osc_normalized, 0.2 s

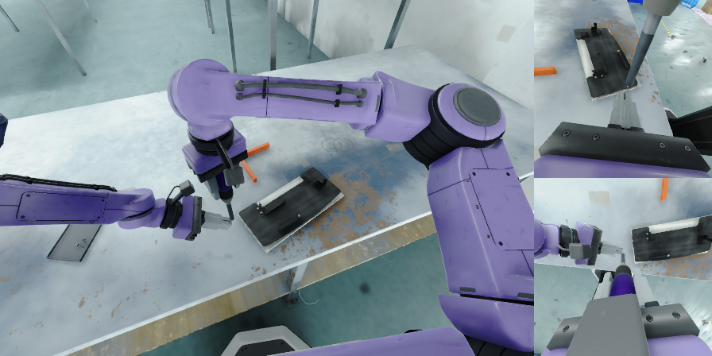R 418 38 251, 2 1 -100, 50 -86 0, 37. L 421 58 88, 1 -82 -57, -100 -1 0, 0. Base. Camera 125 -10 636, 61 -8 -78, -14 -99 0

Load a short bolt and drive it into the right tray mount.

[0.000, 0.000, 0.000, 0.000, 0.000, 0.000, 0.99, 0.000, 0.002, 0.000, 0.000, 0.000, 0.000, 0.89, 0.000, 0.000, 0.000]
